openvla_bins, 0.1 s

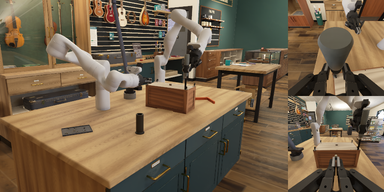R 25 -93 1326, 56 -7 83, 83 14 -55, 3. L 268 -171 1403, -50 76 -42, -77 -16 62, 30. Camera 464, 1 -97 -24

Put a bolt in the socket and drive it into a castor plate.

131 127 131 128 128 127 11 128 128 128 128 128 128 0
